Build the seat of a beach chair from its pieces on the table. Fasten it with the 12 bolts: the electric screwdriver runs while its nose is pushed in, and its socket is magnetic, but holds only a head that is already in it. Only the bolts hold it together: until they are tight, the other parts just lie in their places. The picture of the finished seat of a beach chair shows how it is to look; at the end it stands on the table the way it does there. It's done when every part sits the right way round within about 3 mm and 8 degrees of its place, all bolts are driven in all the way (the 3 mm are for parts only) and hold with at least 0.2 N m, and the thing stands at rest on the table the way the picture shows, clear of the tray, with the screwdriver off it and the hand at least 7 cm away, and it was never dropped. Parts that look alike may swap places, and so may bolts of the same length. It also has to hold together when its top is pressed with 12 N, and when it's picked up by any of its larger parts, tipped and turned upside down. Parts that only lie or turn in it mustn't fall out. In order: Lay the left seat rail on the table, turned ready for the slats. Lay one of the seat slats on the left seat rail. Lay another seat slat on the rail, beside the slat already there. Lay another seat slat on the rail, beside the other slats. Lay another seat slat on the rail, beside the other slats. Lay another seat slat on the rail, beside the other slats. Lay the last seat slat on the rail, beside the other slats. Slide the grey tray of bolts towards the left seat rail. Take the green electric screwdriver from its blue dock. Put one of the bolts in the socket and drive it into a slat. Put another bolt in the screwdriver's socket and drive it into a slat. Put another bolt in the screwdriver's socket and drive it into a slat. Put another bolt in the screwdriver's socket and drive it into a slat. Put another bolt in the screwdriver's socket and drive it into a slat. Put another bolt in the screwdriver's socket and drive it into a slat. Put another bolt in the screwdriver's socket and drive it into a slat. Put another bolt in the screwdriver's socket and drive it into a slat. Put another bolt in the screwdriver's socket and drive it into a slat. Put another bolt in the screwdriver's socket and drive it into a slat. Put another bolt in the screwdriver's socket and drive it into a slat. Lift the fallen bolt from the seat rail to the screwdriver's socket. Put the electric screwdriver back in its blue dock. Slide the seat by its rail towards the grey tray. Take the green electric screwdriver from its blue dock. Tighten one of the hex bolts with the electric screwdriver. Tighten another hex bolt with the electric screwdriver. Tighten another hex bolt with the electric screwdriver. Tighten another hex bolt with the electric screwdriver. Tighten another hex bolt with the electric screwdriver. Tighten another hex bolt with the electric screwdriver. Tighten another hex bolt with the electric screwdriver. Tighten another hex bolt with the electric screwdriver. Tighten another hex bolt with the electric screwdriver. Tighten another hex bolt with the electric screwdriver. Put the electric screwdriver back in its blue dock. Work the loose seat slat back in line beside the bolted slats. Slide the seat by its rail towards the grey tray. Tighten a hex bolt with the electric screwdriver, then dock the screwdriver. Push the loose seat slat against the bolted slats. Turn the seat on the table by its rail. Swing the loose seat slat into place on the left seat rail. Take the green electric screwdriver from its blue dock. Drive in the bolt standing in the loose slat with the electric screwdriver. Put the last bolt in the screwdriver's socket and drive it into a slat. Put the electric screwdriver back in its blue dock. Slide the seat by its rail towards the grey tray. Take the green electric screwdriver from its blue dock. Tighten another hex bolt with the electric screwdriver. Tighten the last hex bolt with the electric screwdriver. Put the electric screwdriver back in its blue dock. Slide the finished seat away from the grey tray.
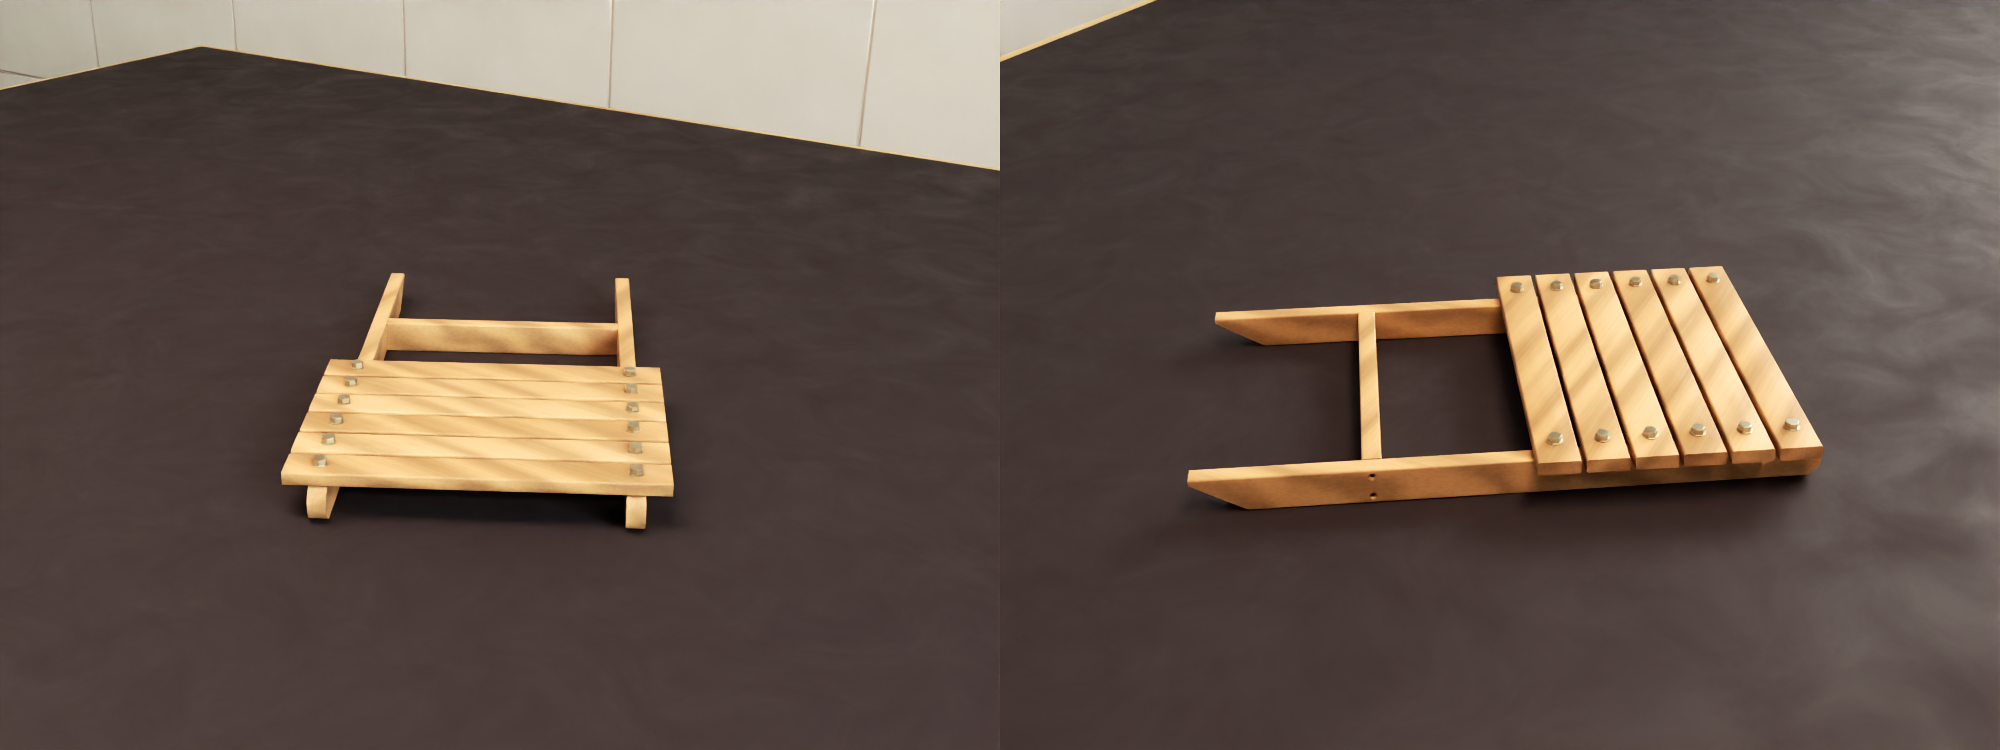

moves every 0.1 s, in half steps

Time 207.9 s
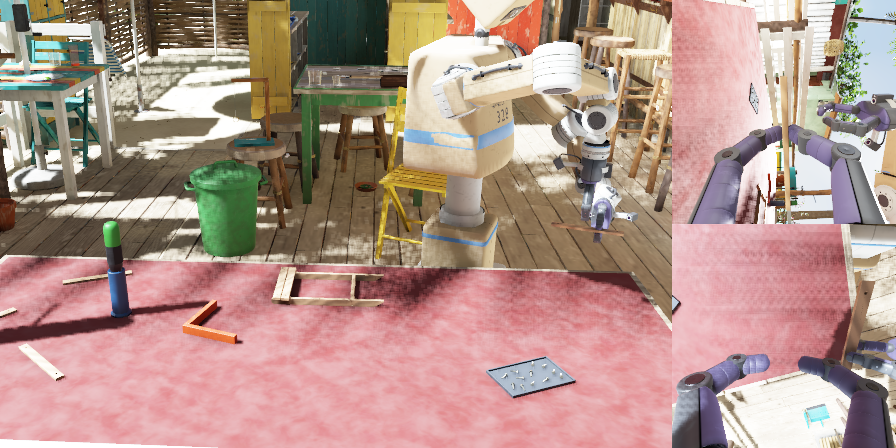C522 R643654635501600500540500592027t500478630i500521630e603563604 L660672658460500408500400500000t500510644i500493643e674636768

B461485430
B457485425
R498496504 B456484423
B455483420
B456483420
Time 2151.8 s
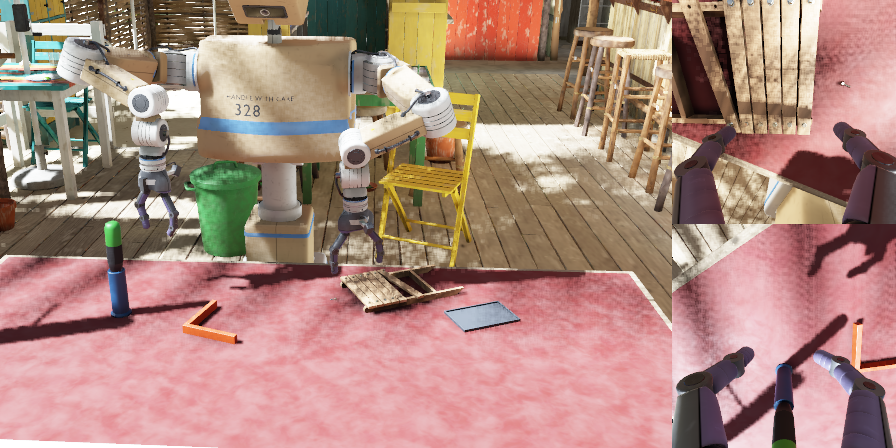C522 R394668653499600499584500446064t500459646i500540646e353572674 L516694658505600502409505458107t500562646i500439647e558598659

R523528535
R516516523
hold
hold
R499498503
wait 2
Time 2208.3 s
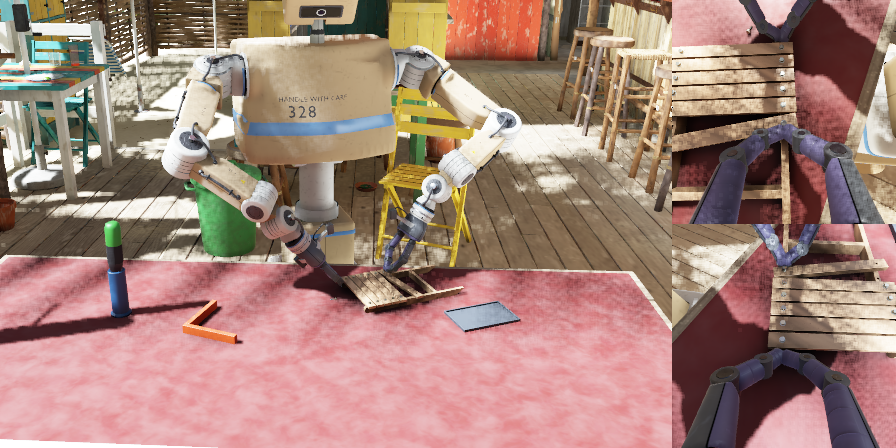C522 R504704654560576525539500408000t500493643i500503642e416619644 L536702668449583478461500592000t500505645i500495645e611624717

hold
hold
hold
hold
hold
hold
hold
hold
hold
hold
hold
hold
hold
hold
L478504494
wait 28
R523496512 L476504495
L475504493
R525496511
hold
hold
L473504493
R528496512
L472504491
hold
R529496513
hold
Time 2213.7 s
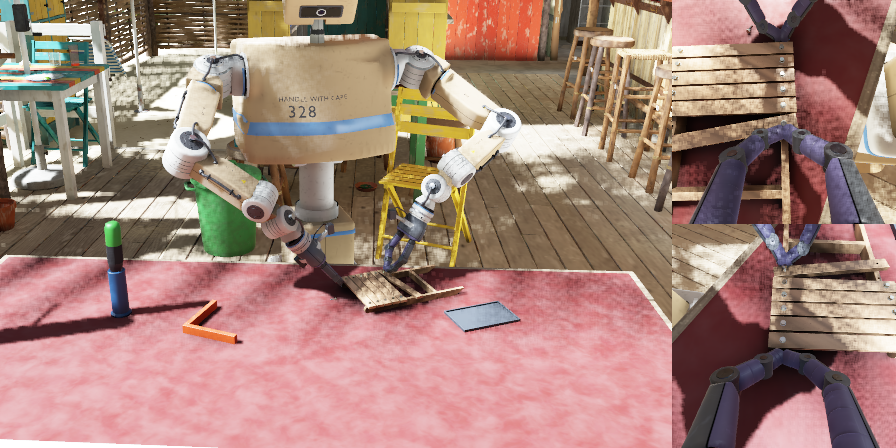C522 R504704654559576525539500408000t500493643i500503642e416619644 L536702668449584478461500592000t500505645i500495645e611624717

L470504492
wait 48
L470502492
L469502490
R530496512
R531496514 L467502491
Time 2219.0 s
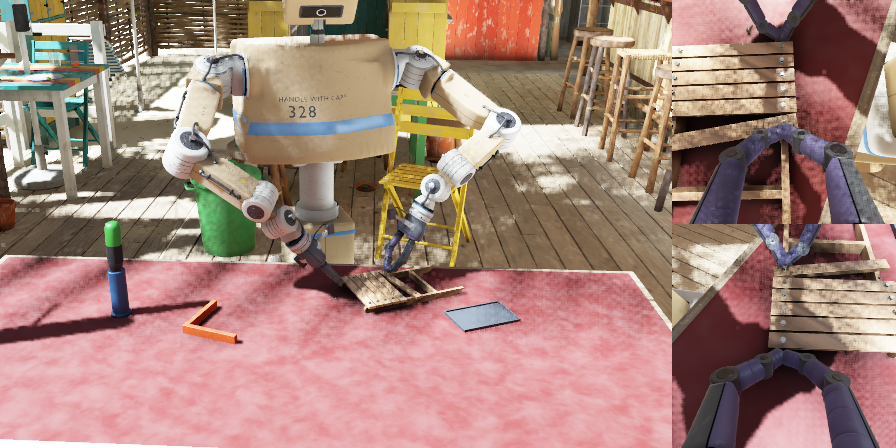C522 R504704654559576525539500408000t500494643i500503642e416619644 L536702668450584478460500592000t500505645i500495645e611624716

hold
hold
R533496513 L464502491
R534496515
Li500534478
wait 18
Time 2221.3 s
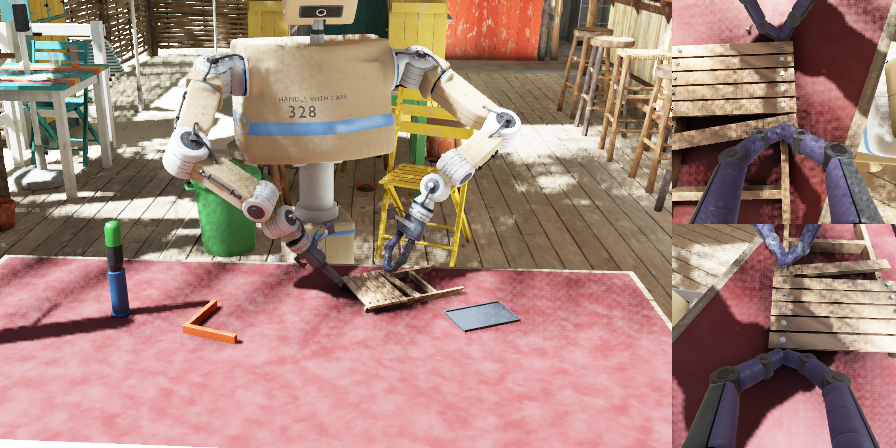C522 R504704655559577525539500408000t500494643i500504642e417619644 L536702668450584478460500592000t500504644i500495645e610624716

hold
hold
hold
hold
hold
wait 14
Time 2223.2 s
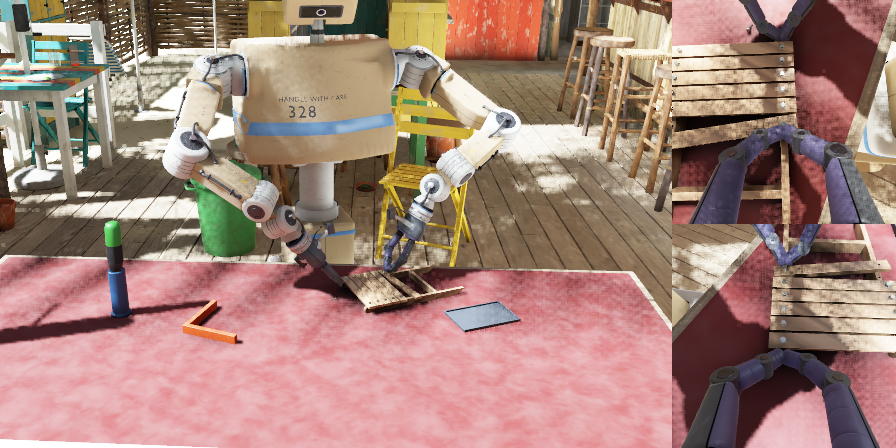C522 R504704655559577525539500408000t500494643i500504642e417619644 L536702668450584478460500592000t500504644i500495645e610624716

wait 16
L467502491
R531494514 L470502492
R529494513 L471502494
R526494513 L474502494
R523494512 L476502495
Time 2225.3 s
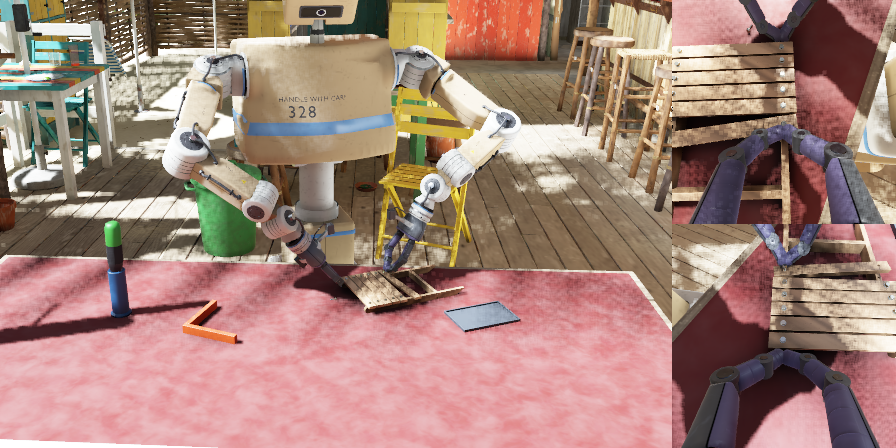C522 R504704654559576525539500408000t500494643i500504642e416619644 L536702668450584478460500592000t500504644i500495645e611624717

R522494510 L480500498
R519494510 L483500498
R517494509 L485500497
R515496510 L486500499e498500497
R514496508 L489500502
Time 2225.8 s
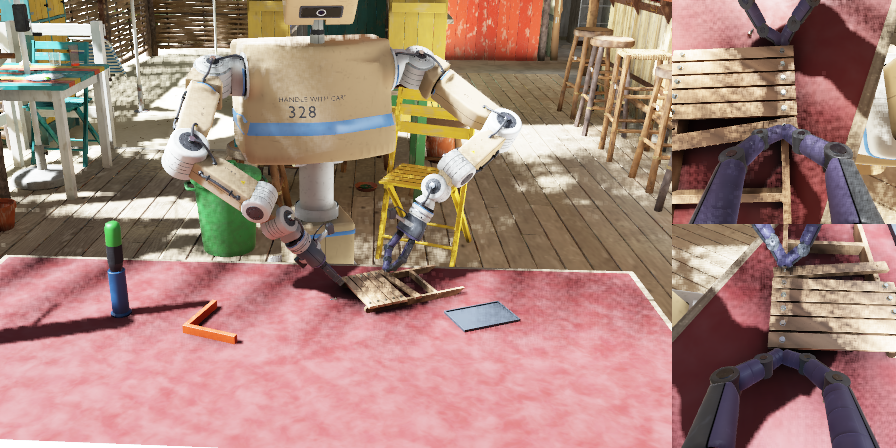C522 R504704654560576525539500408000t500493643i500503642e416619644 L535701668449583478461500592000t500504644i500494645e611623717

R508496507 L496502505t500480489i500531481
R507496505 L498502504t500484491i500526485
R504496502 L499502505t500486493i500524488
R501496502 L501502506i500523488
R499496503 Lt500489495i500519491
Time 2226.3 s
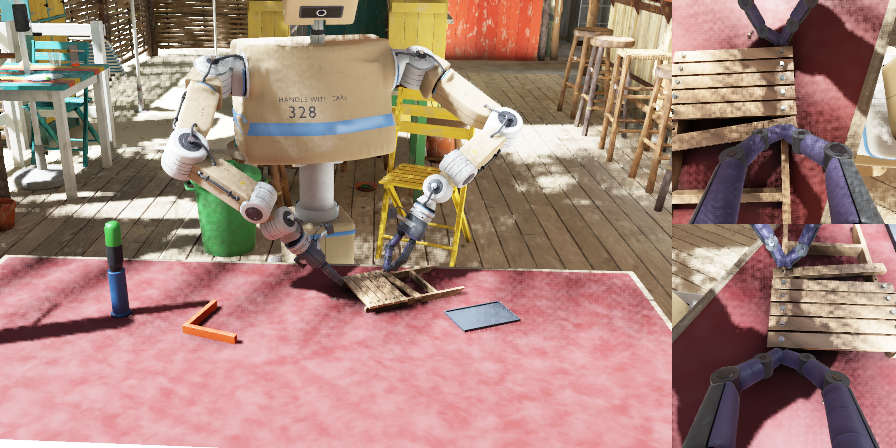C522 R504704654561575525539500408000t500493644i500503642e415619644 L536701668447582477461501592000t500505645i500494646e612623718

L500502504t500488494i500520490
Lt500487493i500522488
Lt500486493i500523488
Lt500485492i500524487
Lt500484492i500525486
Lt500483491i500526485
Li500527484
Lt500482490i500528483
R496490500 L503496505t500481489i500529482
R487476498 L507486508i500530482
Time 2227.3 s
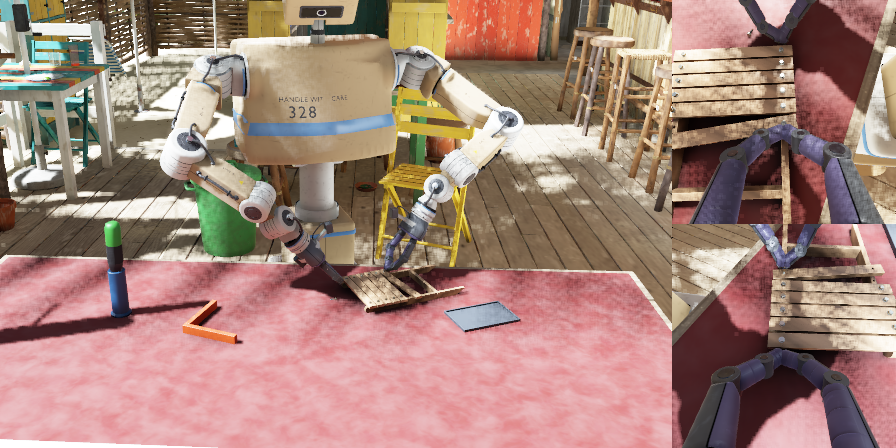C522 R503703654561575525538500408000t500494644i500501642e415619644 L537701669447582477461500592000t500504645i500496645e612623718

R484462496 L508474507t500483490i500527483
R486452496e484466488 L507468505t500482490i500528483
R492448498 L505468504t500481489i500529481
R494446497 L504470502i500530480
R495454499 L502478503t500480488i500531479
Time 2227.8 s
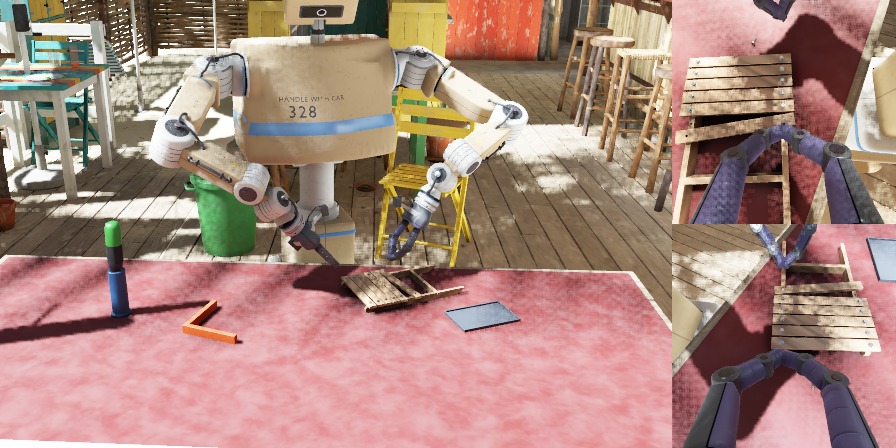C522 R501690653561575525538499408000t500494644i500501642e410612642 L538694670447582477461500592000t500504645i500496645e615619719

R495462499 Lt500479487i500532478
R498474501 Li500533478
Li500533477
hold
hold
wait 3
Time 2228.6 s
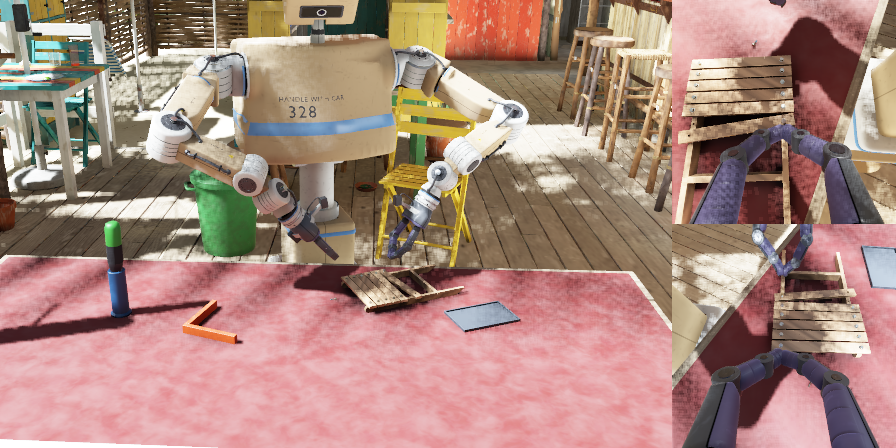C522 R501686653561575525538500408000t500494644i500501642e408609641 L538693670447582477461500592000t500504645i500496645e615618719

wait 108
L505496493
L515496475
L526496457
L531496450
L533494446
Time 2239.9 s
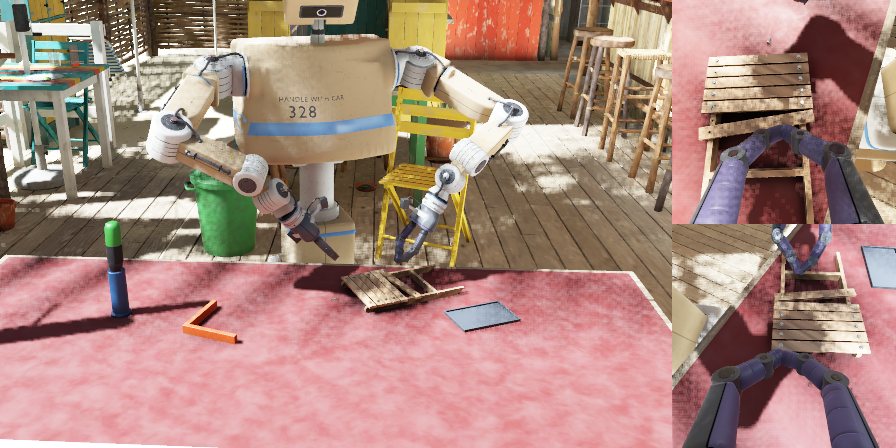C522 R501686653561575525538500408000t500494644i500501642e408609641 L542693663447582478461500592000t500504645i500496645e614617717

L534496448
L534502448
L532512451
L530524455
L523534464
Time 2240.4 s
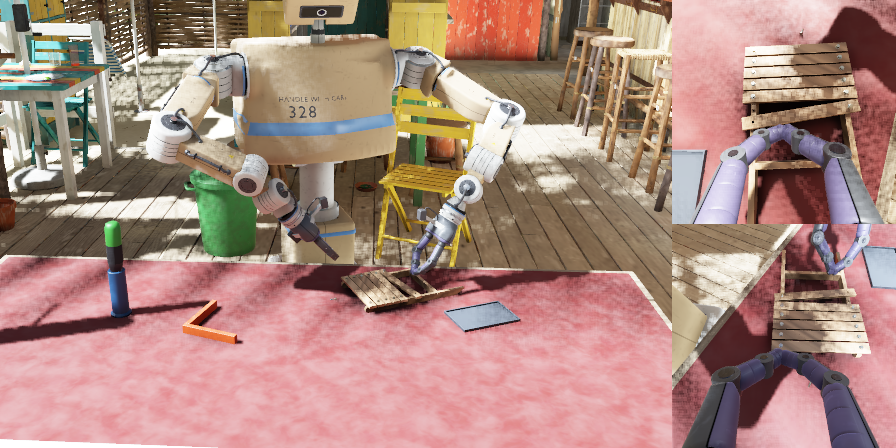C522 R501686653561575525538500408000t500494644i500501642e408609641 L552696648447582478461500592000t500504645i500496645e610616710

L516538477
L507534489
L501522497
hold
L499500503
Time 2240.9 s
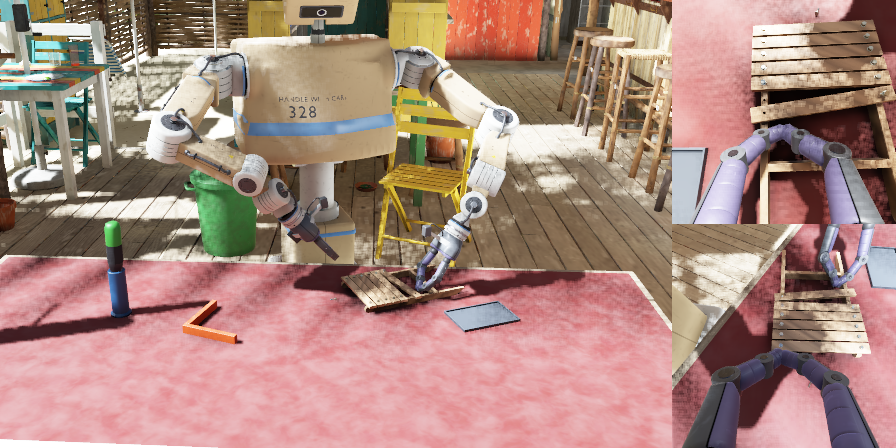C522 R501686653561575525538500408000t500494644i500501642e408609641 L554704645447582478461500592000t500504645i500496645e606619707

hold
hold
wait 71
L497496502e498494492
L493496500
L492496498
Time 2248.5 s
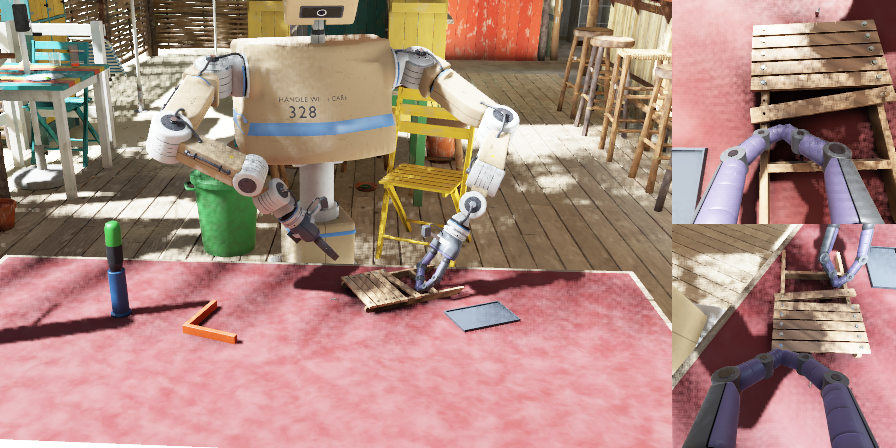C522 R501686653561575525538500408000t500494644i500501642e408609641 L554704644447582477461500592000t500504645i500496645e606619707

L492498498
L493498500
L493498500
L493498500
L491496501
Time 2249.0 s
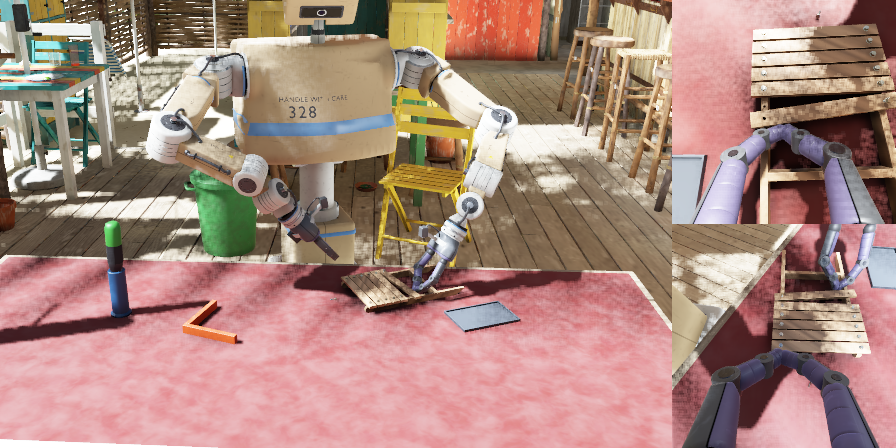C522 R501686653561575525538500408000t500494644i500501642e408609641 L552704644447582477461500592000t500504645i500496645e605619706

L491496501
L492496498
L492498498
L493498500
L494498501
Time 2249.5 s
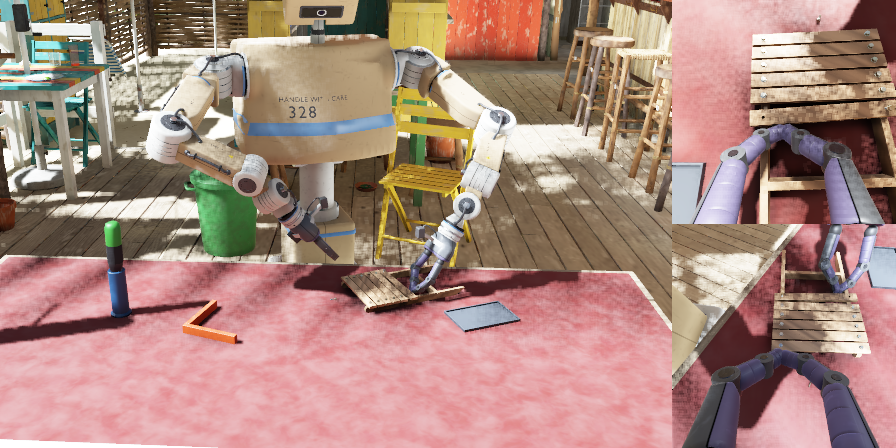C522 R501686653561575525538500408000t500494644i500501642e408609641 L550704643447582477461500592000t500504645i500496645e604619705

L496498500
L496498500
L496498500
hold
L497496502
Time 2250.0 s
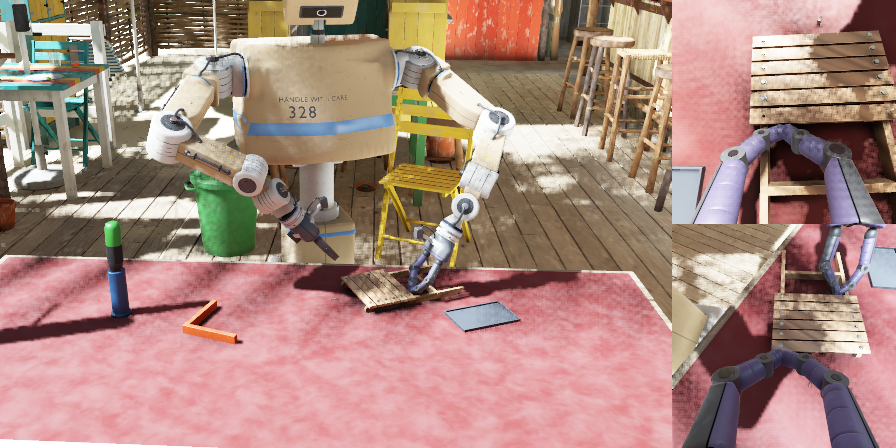C522 R501686653561575525538500408000t500494644i500501642e408609641 L549704642447582477461500592000t500504645i500496645e603620704

L497496502
hold
L498498501
hold
hold
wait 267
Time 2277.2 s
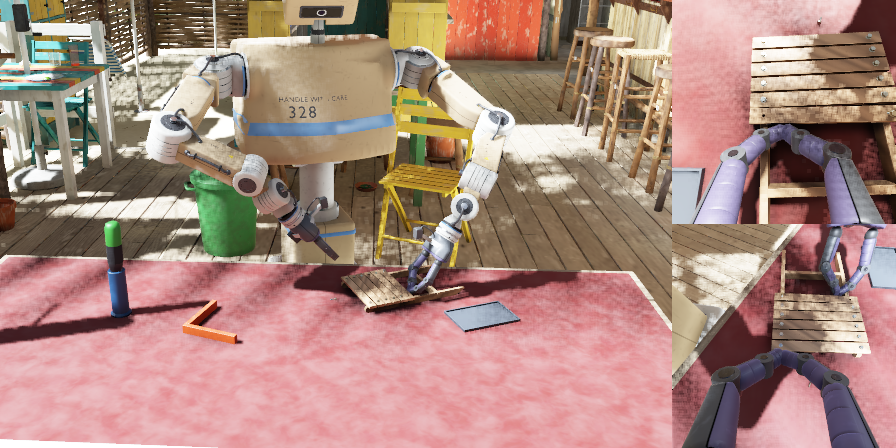C522 R501686653561575525538500408000t500494644i500501642e408609641 L549704642447582477461500592000t500504645i500496645e603620704

R490490499 L505484504
R478478494498498501500 L515466510
R464472491492492502500 L517446509
R458472487482484506500 L511432507
R449478483472472512500 L503426505
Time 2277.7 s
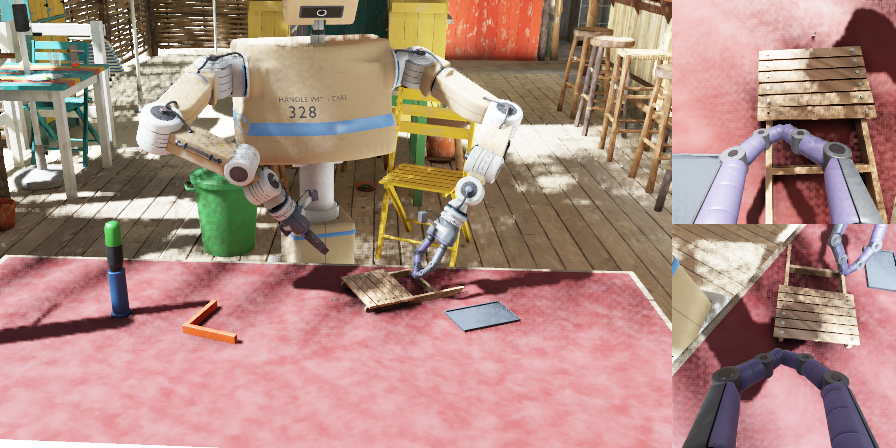C522 R493681650557579523546493411000t500494644i500501642e403604641 L552692644447582477461501592000t500504645i500496645e608615707

R440480477463460517500e501438490 L502426503
R438480476459450521500 L501438502
R440478479458446524500 L501454502
R442480483461444525500 L500472504
R443480482464442525500
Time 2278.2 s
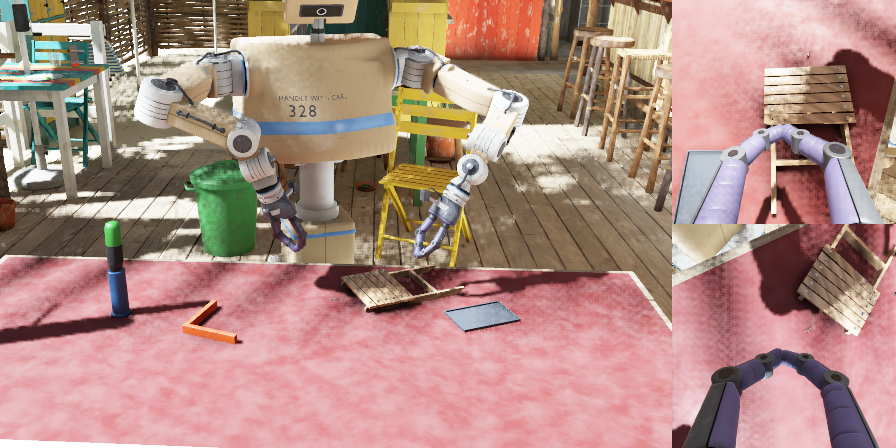C522 R477677644533594513582479447000t500494644i500501642e404588639 L552680644447582477461500592000t500504645i500496645e612609708

R440482479467438531500
R437484479471438533500e542446497
R440482479476442530500 Le499494494
R443482482483450526500 L499496503
R452482484489462520500
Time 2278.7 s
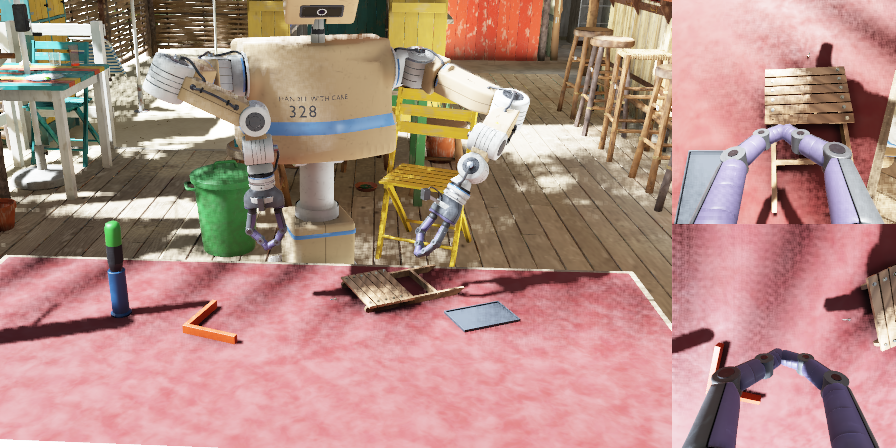C522 R461673638505600501600495496000t500494644i500501642e411575639 L552680644447582477461500592000t500504645i500496645e612607708

R460492491493474516500
R475492493496486509500
hold
hold
R499498503
hold
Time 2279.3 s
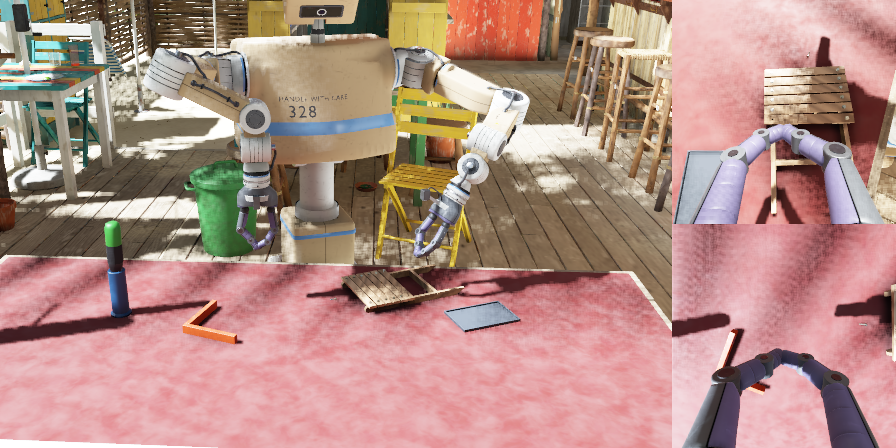C522 R457672636500600499600500505000t500494644i500501642e412573639 L552680644447582477461500592000t500504645i500496645e612607708

Lt500485491i500525484
Lt500496499i500514494
Lt500526508i500478507
Lt500555506i500446506
Lt500558502i500442503
Lt500540497i500449496
Lt500523494i500470493
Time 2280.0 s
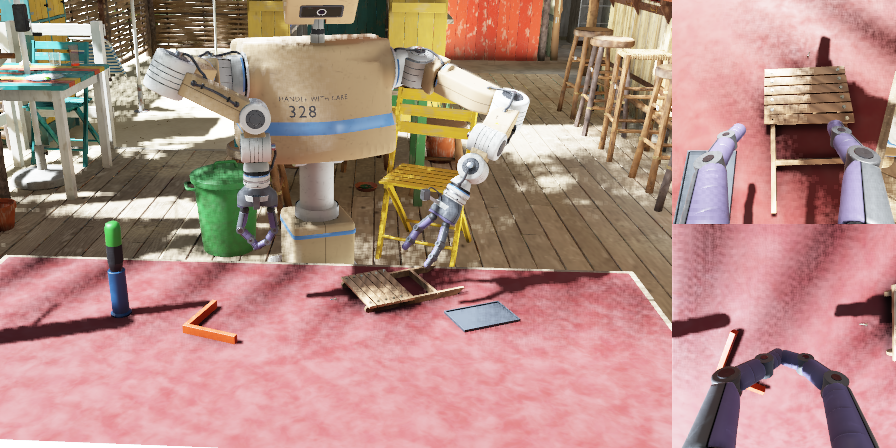C522 R457672636500600499600500505000t500494644i500501642e412573639 L552680644447582477461500592093t500558651i500448653e612607708

Lt500512496i500484495
Lt500509497
hold
B500497494
B499491480
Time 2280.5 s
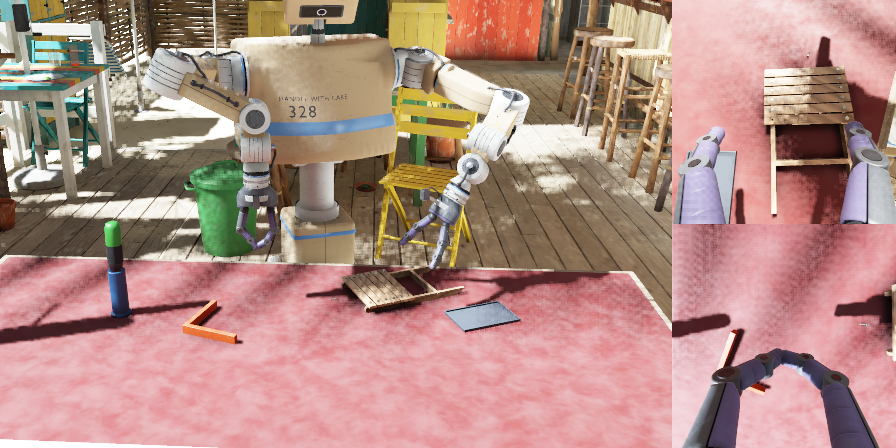C522 R456672637500600499600500505000t500494644i500501642e411573640 L551680643447582478462500592126t500576646i500426647e612607707

Lt500499500 B498482463
B496475449
Lt500499500 B495470439
B495467431
B495467431
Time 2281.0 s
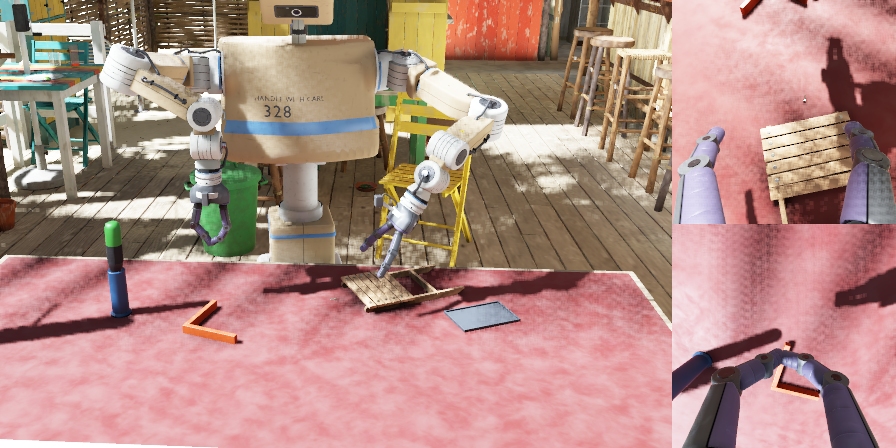C522 R424672643500600499599500486000t500494644i500501642e381573655 L519680632444582488480500598126t500575646i500426647e591607683

B496471439
B497476450
B498483465
B499491482
hold
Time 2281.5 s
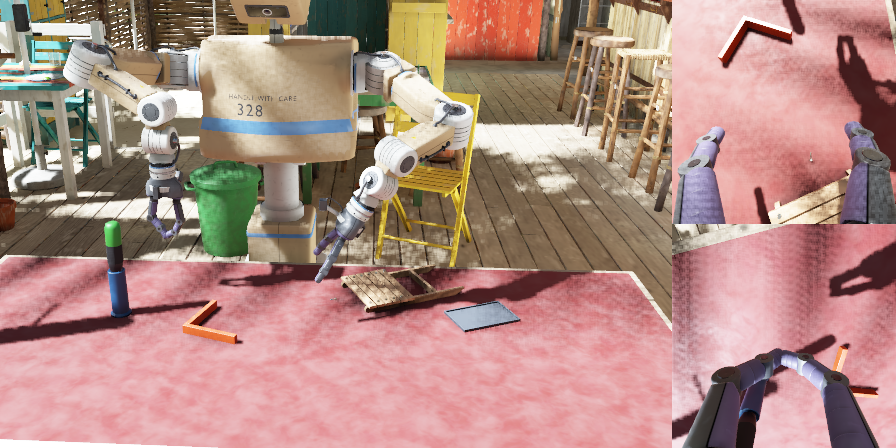C522 R400672652500600499596500471000t500494644i500501642e359573671 L492680627443582497495500600126t500575646i500426647e571607666

hold
hold
hold
hold
hold
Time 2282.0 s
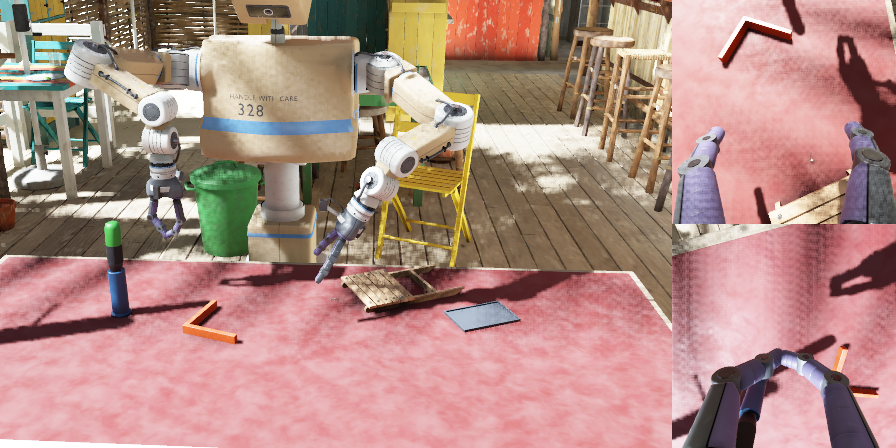C522 R400672652500600499596500471000t500494644i500501642e359573671 L492680627443582497495500600126t500575646i500426647e571607666

hold
hold
hold
hold
hold
L502496503499502498500t500498500i500501500
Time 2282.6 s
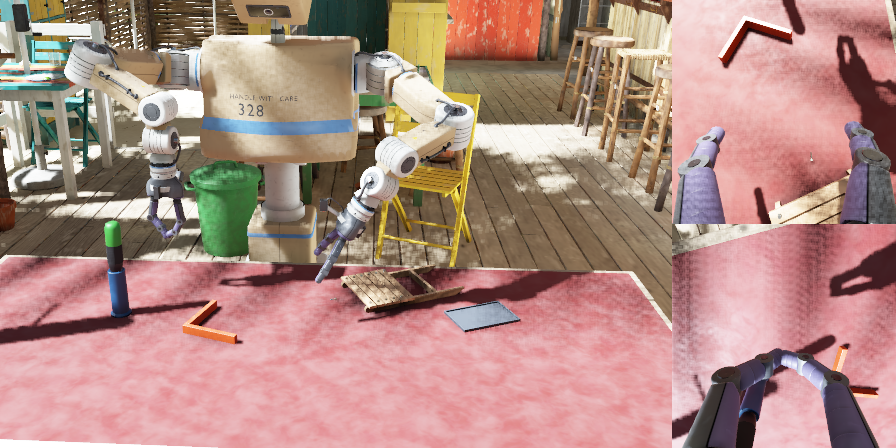C522 R400672652500600499596500471000t500494644i500501642e359573671 L492680627443582497495500600126t500575646i500426647e571607666

L516496512493512495500t500495502i500507503
L532496519484524493500t500490503i500516504
L547496529474540487500t500483504i500527505
L556496532469552483500t500483503i500526504
L557494531466562481500t500483502i500526501
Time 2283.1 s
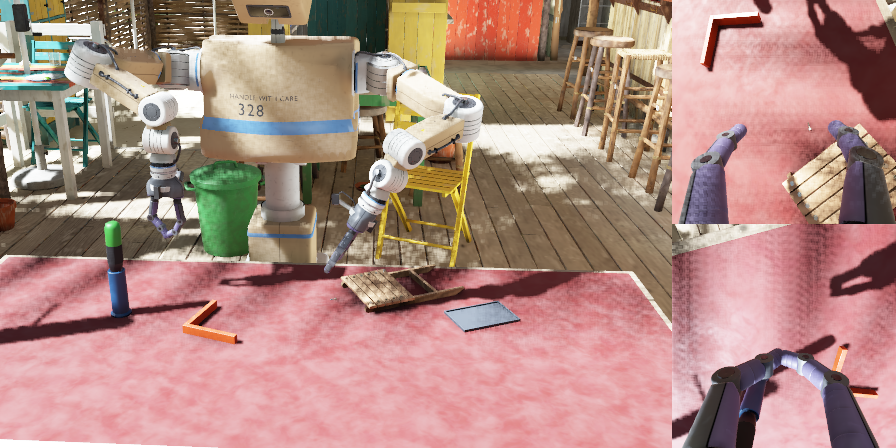C522 R400672652500600499596500471000t500494644i500501642e359573671 L503680632451587497527519594086t500556651i500453652e576604669

L554496529467566480500t500489500i500516499
L548496528469568479500t500490498i500514497
L547498526471568478500t500493497i500506497
L545498525474570478500t500516496i500472496e506472499
L545496525476572479500t500511497i500477497
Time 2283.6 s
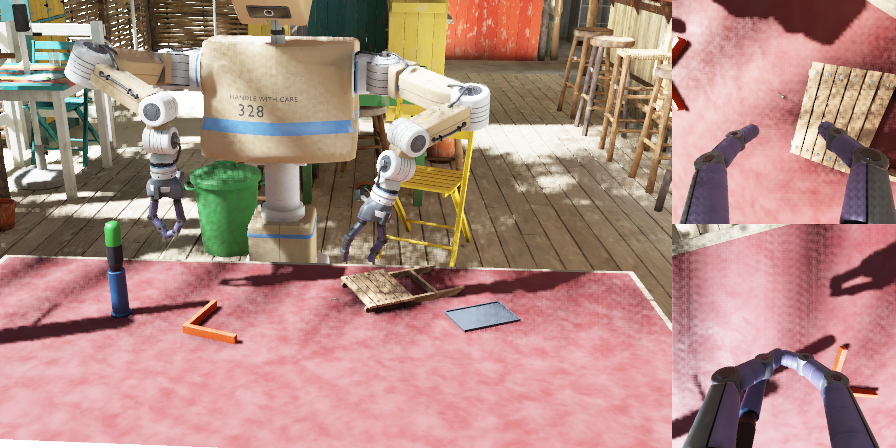C522 R400672652500600499596500471000t500494644i500501642e359573671 L516680639466594498579530553079t500552648i500456650e581597671

L545494525479572480500t500514498i500476497
L544494523481572479500t500502499i500493498
L543498526484572479500i500497499
L541498527485574478500t500497500i500502500
L544498528488572479500e500480500
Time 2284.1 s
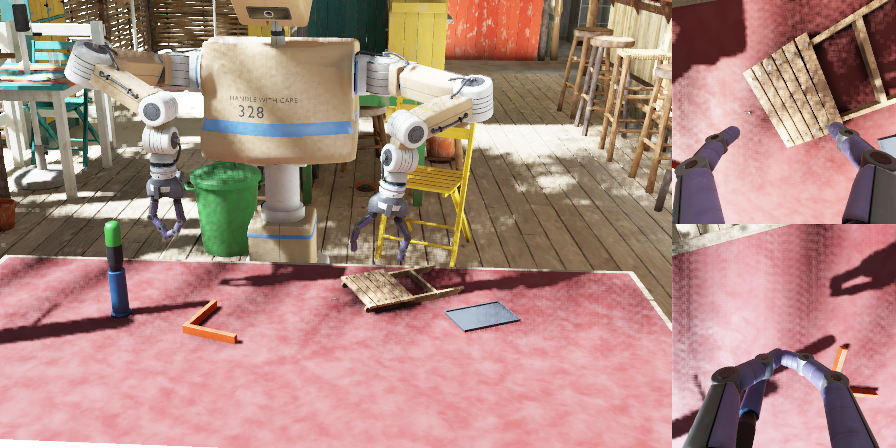C522 R400672652500600499596500471000t500494644i500501642e359574671 L528680645483599499598517488096t500556646i500444647e583592672

L547498529491572480500i500500499
L552500530493572481500t500495500i500506501
L557506531496568481500t500489500i500515501
L552506530498556485500t500483500i500525500
L544510528500540488500t500503499i500497499
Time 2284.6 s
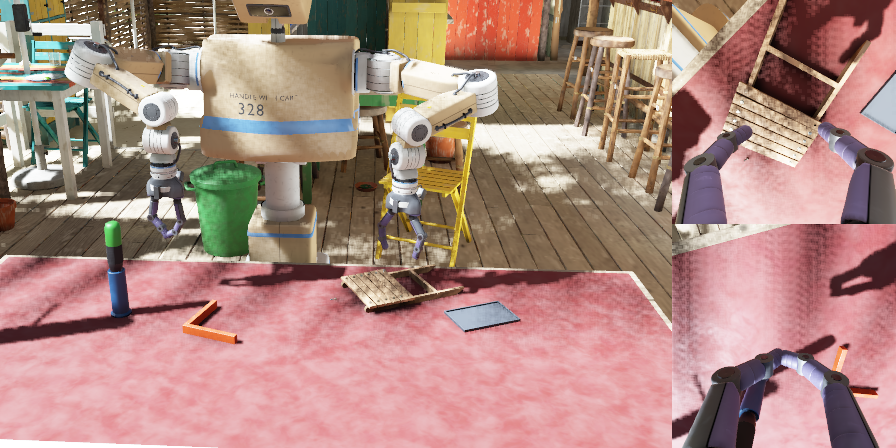C522 R400672652500600499596500471000t500494644i500501642e359573670 L542681652498600500576502435065t500543647i500461647e586590675

L542522524500522493500
L538534522501508497500
L524536514t500505500
L507530508
L499516503
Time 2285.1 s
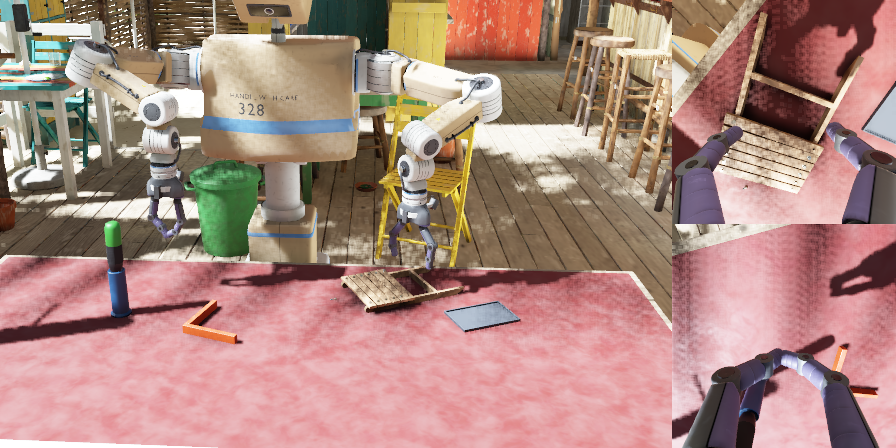C522 R400672652500600499596500471000t500494644i500501642e359573670 L549690656500600501572501431092t500555646i500447646e589593679

hold
hold
hold
L498498501
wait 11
L499510503
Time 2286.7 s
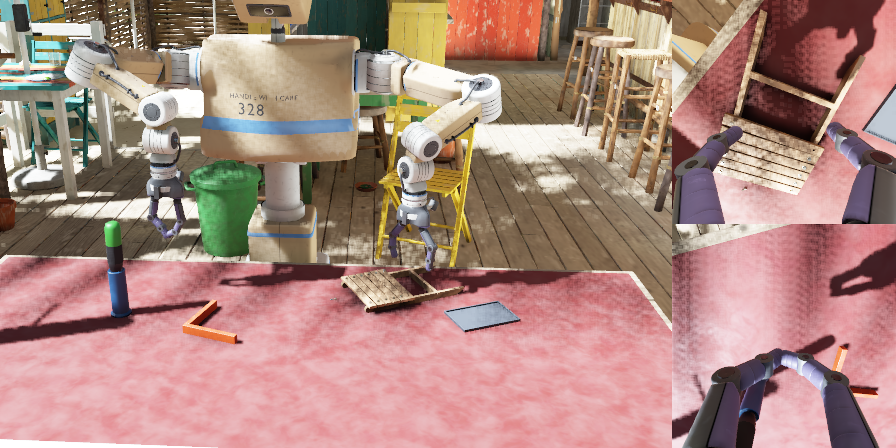C522 R400672652500600499596500471000t500494644i500501642e359573670 L548690656500600500572500431092t500555646i500446646e589594679

L499530503
L499546503
L498554501e487526489
L498548501
L498538501t500499500
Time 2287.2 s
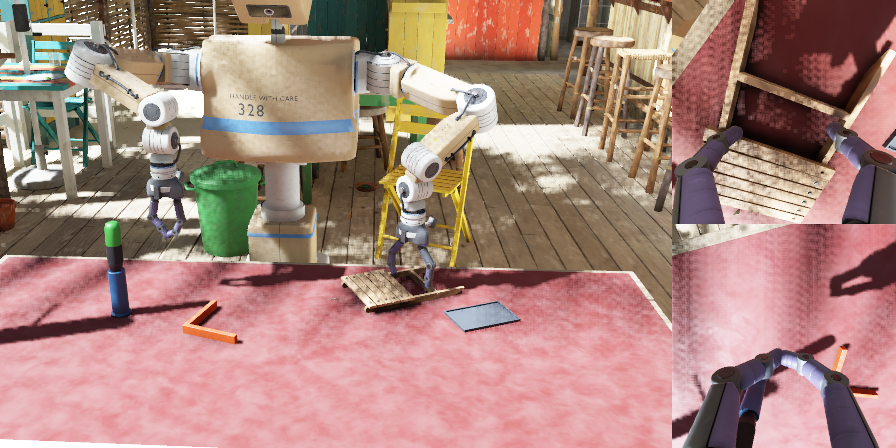C522 R400672652500600499596500471000t500494644i500501642e359573670 L548703655500600501572501431092t500555646i500446646e586600677

L499522503t500505500i500494500
hold
hold
L499496503
hold
Li500498500
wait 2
Lt500504500i500495500
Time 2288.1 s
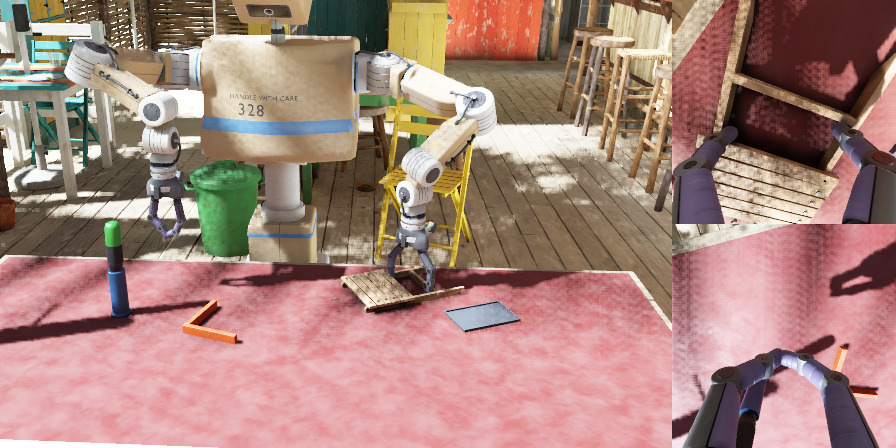C522 R400672652500600499596500471000t500494644i500501642e359573670 L549705656500600501572500431103t500560646i500441647e586602677

Li500494500
Li500494500
hold
Lt500503500i500494499
Lt500504499
Li500493498
Lt500505499
Lt500505499
L501498502i500492497
L508500498t500506498i500491497
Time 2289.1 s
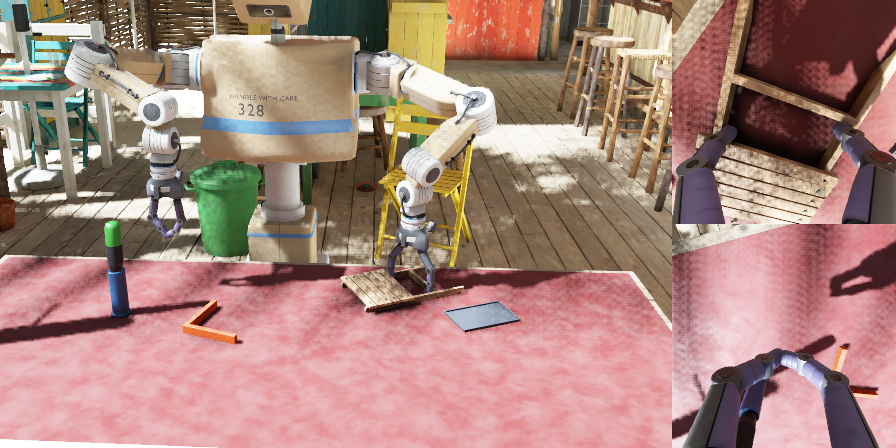C522 R400672652500600499596500471000t500494644i500501642e359573670 L549705656500600500572500431106t500561647i500439647e586601677

L514500492
L521500488500502500500t500507498
L525498483t500509498i500492497
L528500477500504500500
L531500470500504500500t500510498
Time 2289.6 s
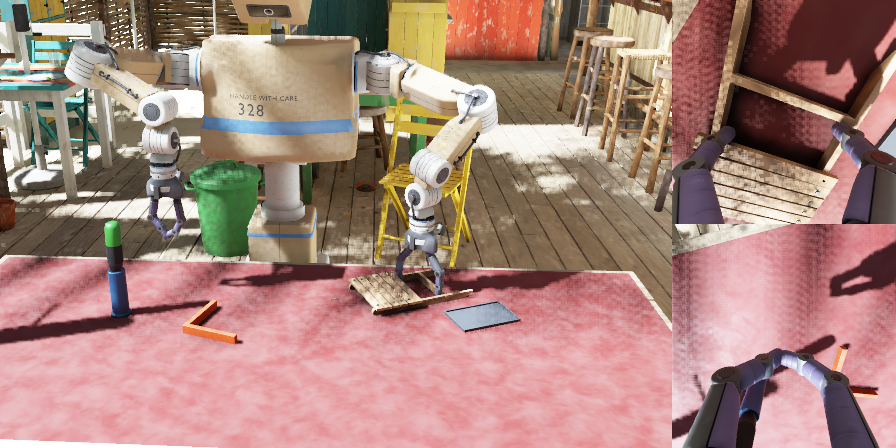C522 R400672652500600499596500471000t500494644i500501642e359573670 L554705652500600500570500429106t500560646i500438646e587601678

L530498469500504500500i500491498
L527498466t500511498
L521498469t500511498
L514498473t500512498i500490498
L510498481
